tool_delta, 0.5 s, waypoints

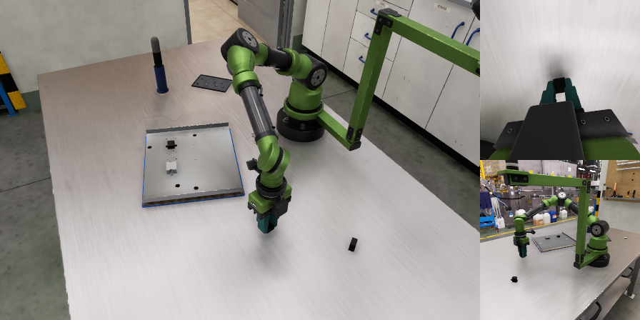R 72 717 551, 0 100 0, -79 0 -61, 22. Camera 752, 0 67 74, 100 0 0

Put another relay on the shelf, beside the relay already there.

R310522454500500527493
